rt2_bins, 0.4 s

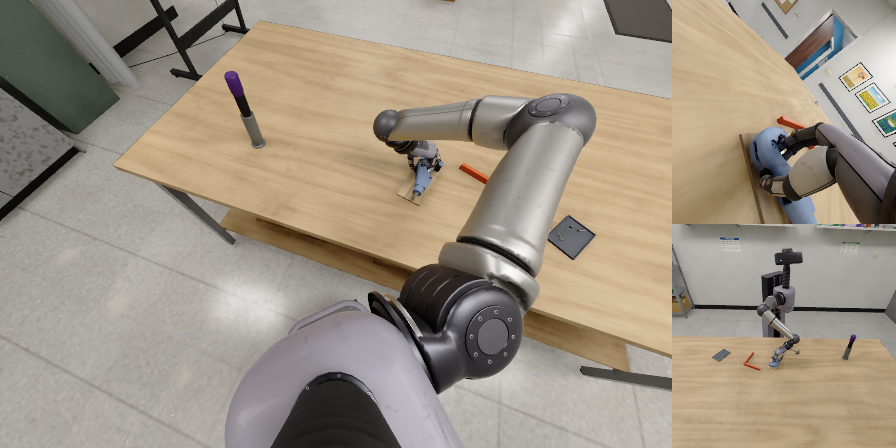R 416 -442 36, -8 -19 -98, -39 -90 21, 31, tips 13 17 105, 20 62 106, 5 60 105, -8 34 55. Base. Head -24 64. Camera 107 -27 562, 40 -18 -90, -41 -91 0

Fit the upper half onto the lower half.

0 127 127 146 128 128 128 164 128 128 128 128 128 128 129 128 128 128 128 128 128 128 128 128 128
